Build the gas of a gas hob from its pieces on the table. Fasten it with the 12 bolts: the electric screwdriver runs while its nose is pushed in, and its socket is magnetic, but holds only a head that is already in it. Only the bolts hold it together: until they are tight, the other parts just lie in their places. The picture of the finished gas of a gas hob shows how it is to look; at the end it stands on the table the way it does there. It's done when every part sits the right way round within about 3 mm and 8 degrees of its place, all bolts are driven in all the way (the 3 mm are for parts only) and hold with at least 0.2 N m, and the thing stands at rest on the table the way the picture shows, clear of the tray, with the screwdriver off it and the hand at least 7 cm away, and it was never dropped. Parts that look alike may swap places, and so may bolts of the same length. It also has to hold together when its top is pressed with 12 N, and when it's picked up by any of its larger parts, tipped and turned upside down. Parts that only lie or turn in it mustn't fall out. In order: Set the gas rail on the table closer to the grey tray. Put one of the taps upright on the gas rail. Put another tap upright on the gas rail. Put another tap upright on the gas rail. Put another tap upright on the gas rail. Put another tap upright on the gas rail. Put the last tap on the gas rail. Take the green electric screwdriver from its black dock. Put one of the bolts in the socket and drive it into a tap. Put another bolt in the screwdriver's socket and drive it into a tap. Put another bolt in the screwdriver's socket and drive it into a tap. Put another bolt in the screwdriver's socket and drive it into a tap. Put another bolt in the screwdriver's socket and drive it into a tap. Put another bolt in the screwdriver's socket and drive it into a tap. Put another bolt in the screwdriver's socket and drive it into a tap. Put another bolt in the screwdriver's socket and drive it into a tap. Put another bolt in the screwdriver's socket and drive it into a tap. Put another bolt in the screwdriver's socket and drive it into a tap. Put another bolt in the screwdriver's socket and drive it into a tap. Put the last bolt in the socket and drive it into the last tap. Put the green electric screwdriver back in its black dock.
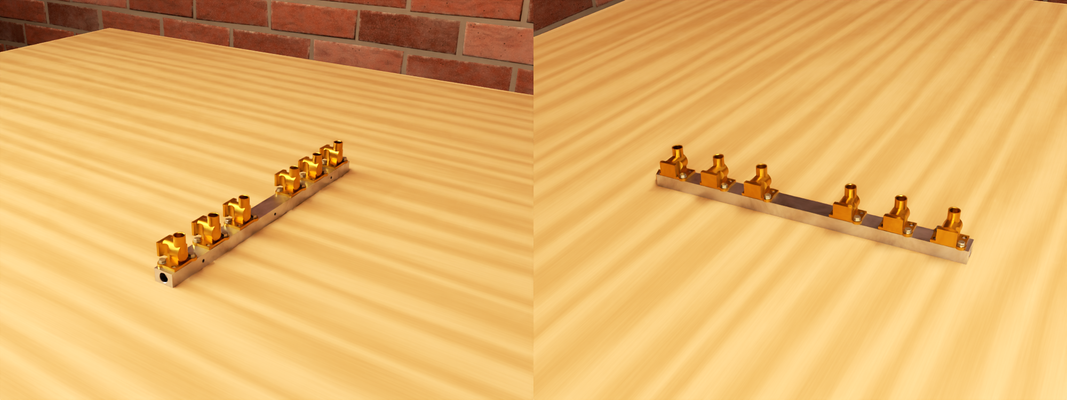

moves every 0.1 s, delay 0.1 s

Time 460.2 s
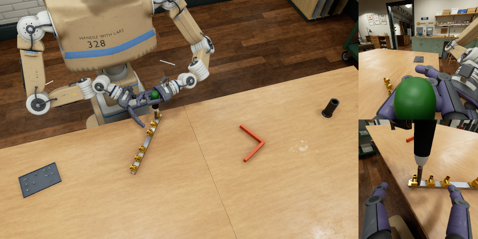C554 R464770458584546472468500405126t500425646i500574647e352747453 L458740443416502445445495584000t500502640i500519571e527745536

R494490502 L501488499499496501500i499470449
R493490503 L500459500i499470449
R493491503 L500446501i499470449
L499463502i499470449
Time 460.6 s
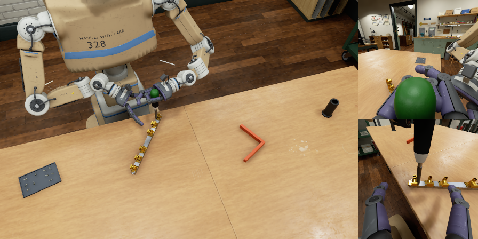C554 R462767458584546472468500405126t500425646i500574647e351746452 L458734442418501442442495582000t500502640i500519571e527745536

L499487502500500500500i499470449
Li499470449
Li499470449
Li499470449
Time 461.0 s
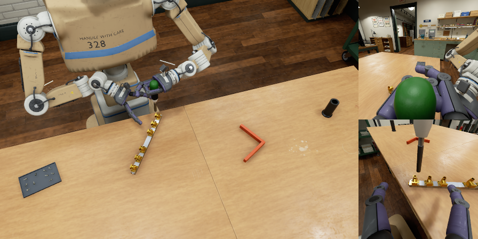C554 R461766458584546472468500405126t500425646i500574647e350746452 L458725443418500442442495582000t500502640i500519571e529743533

Li499470449
Li499470449
Li499470449
Li499470449
Li499470449
Li499470449
Li499470449
Li499470449
Li499470449
Li499470449
Li499470449
Li499470449
Li499470449
Li499470449
Li499470449
Li499470449
Li499470449
Li499470449
Li499470449
Li499470449
Li499470449
Li499470449
Li499470449
Li499470449
Li499470449
Li499470449
Li499470449
Li499470449
Li499470449
Li499470449
Li499470449
Li499470449
Li499470449
Li499470449
R496498499498499502500 Li499470449
R492497496493495505500 Li499470449
